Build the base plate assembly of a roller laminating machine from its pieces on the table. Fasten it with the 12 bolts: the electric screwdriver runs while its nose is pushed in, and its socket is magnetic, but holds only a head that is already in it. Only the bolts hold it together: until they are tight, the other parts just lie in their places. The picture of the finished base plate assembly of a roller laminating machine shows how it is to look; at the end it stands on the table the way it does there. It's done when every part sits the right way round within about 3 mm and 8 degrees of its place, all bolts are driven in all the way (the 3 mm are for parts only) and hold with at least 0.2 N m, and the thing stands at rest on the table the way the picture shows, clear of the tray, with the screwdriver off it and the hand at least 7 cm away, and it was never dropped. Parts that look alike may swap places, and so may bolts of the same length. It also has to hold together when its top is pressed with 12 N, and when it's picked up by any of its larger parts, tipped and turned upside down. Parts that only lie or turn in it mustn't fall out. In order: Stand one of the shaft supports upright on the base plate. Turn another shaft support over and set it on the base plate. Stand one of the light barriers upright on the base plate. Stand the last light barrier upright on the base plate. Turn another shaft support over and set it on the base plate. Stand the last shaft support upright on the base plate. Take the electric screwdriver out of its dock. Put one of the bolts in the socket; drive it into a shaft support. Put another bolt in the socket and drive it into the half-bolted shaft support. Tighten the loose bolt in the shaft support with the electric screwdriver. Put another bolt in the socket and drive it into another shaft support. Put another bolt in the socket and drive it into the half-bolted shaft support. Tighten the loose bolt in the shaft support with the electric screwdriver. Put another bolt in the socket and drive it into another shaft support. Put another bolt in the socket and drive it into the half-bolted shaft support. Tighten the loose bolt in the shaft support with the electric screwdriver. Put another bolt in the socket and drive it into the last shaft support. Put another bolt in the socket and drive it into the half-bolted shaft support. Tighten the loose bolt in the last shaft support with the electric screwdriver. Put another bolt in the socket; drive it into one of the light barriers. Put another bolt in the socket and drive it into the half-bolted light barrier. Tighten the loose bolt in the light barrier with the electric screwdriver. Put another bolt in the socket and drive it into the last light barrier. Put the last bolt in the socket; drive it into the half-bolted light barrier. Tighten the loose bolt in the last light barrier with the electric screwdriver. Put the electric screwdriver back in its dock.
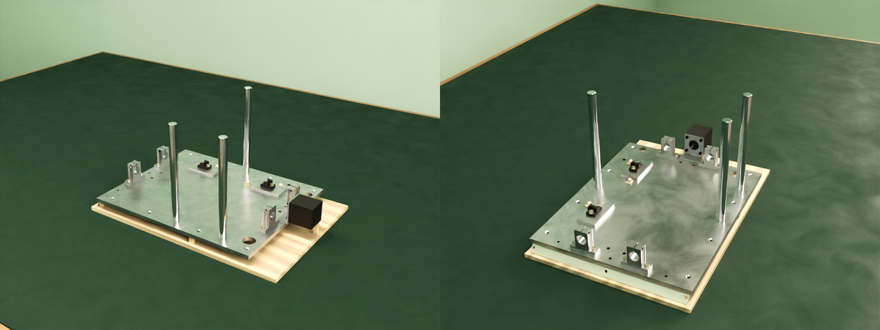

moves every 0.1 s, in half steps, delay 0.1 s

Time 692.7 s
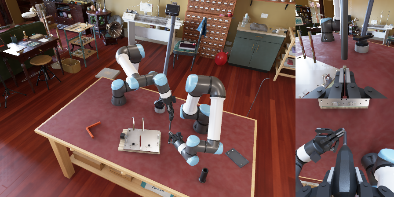C537 R544730513533594496510501599032 L545780511458512590591500542002

hold
hold
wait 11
L500494500
L500490500
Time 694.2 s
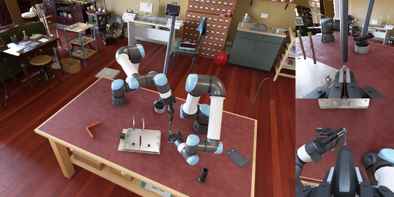C537 R544730514533594496510501599032 L545779511458512590591500542002

L500488500
L500490500
L499492498
L499492498
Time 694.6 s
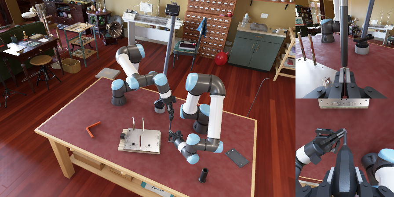C537 R544730514533594496510501599032 L545777512458512590591500542002

L500490500
L500488500
L500488500
L500490500
